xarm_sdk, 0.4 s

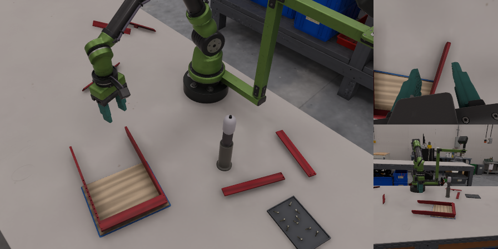R 389 5 138, -3 2 -100, -98 -19 3, 50. Camera 744 731 910, -45 -51 -73, -75 67 0
arm.set_servo_cartesian([388.6, 5.4, 137.6, 178.3, 1.3, -79.3])
arm.set_gripper_position(452)

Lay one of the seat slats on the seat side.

arm.set_servo_cartesian([370.9, -91.1, 117.4, 177.7, 0.7, -106.5])
arm.set_gripper_position(542)
